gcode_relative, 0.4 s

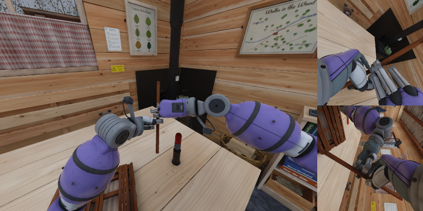R 593 11 307, 75 45 -49, -39 89 22, 7, tips 16 37 123, 24 60 125, 6 60 124, -10 43 56. L 584 5 275, 43 -87 -23, -74 -49 46, 13, tips 18 -27 107, 17 -66 108, 7 -44 74, -10 -41 66. Base. Head 1 25. Camera 194 2 530, 91 2 -42, 2 -100 0

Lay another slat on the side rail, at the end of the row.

T1 G91 G1 X0.0 Y0.0 Z0.0 A0.0 B0.0 C0.0 S0.0
T2 G91 G1 X-12.3 Y25.7 Z6.1 A0.0 B0.0 C0.0 S13.0
